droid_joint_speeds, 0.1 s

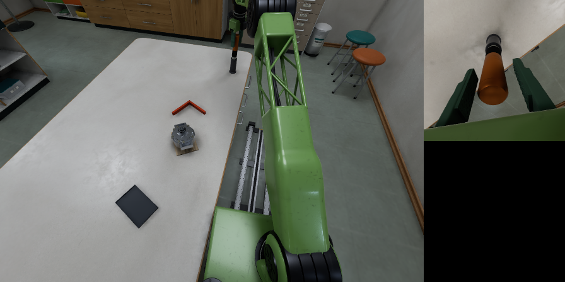R joints -14 60 45 0 75 -44, 1108 252 186, 1 1 -100, 84 -54 0, 57. Torso joints 574. Base. Head 10 55. Camera 11 207 725, 57 10 -82, 17 -98 0

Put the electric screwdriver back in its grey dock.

[-0.01, -0.05, -0.27, 0.00, 0.32, 0.01, 0.38, 0.000, 0.000, 0.000, 0.00, 0.00, 0.00]
